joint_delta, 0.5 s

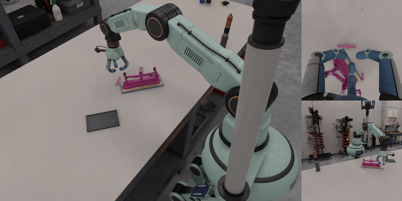R joints 7 57 53 1 62 85, 640 -83 72, -1 0 -100, -4 -100 0, 25, tips 0 -21 133, 18 10 132, -18 10 132. Torso joints 253. Base. Camera -78 569 836, 42 -55 -73, -80 -60 -1

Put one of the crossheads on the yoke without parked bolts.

R499513507500473501501t500500500i500501500m500500500
